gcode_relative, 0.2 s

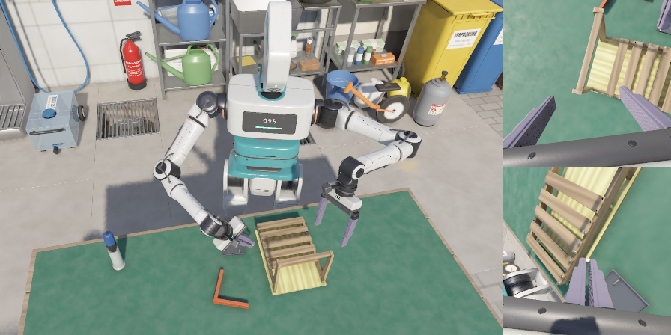R 424 -43 86, -29 55 -78, 50 -61 -61, 6. L 489 234 280, 29 -12 -95, -77 -62 -16, 116. Base. Camera 1306 -53 1395, -71 0 -71, -5 100 4

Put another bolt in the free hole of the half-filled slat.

T1 G91 G1 X11.6 Y14.9 Z7.3 A3.0 B-11.7 C11.4 S0.0
